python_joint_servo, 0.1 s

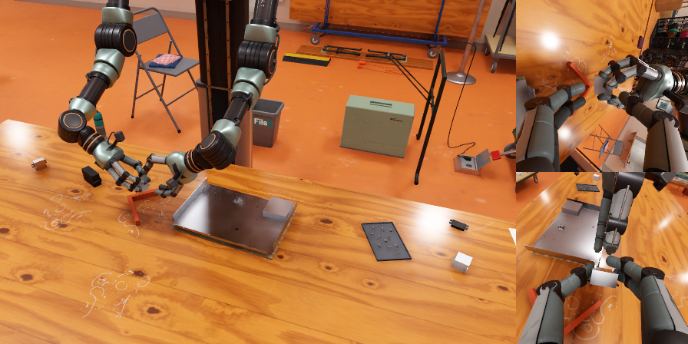R joints 22 -5 45 54 -74 -31, 499 2 153, 0 82 -57, 97 14 20, 20, tips 0 -19 145, 12 14 145, -12 22 147. L joints 20 0 51 57 -79 76, 500 42 167, 0 -82 -57, 2 -57 82, 48, tips 0 33 145, 12 -32 146, -12 -32 147. Torso joints 932. Base. Camera 1276 589 827, -78 -25 -57, -32 95 2
right.servo_j([0.386, -0.083, 0.786, 0.936, -1.298, -0.549])
right.gripper.move(0.020)
right.move_thumb(0.000, -0.019, 0.145)
right.move_index(0.012, 0.014, 0.145)
right.move_middle(-0.012, 0.022, 0.147)
left.servo_j([0.352, -0.005, 0.896, 0.988, -1.386, 1.327])
left.gripper.move(0.048)
left.move_thumb(0.000, 0.033, 0.145)
left.move_index(0.012, -0.032, 0.146)
left.move_middle(-0.012, -0.032, 0.147)
torso.move(0.932)
base.move(0.000, 0.000, 0.000)

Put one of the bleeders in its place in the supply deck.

right.gripper.move(0.005)
right.move_thumb(0.000, -0.012, 0.143)
right.move_middle(-0.012, 0.011, 0.144)
left.servo_j([0.356, -0.012, 0.886, 0.983, -1.380, 1.324])
left.move_thumb(0.000, 0.033, 0.146)
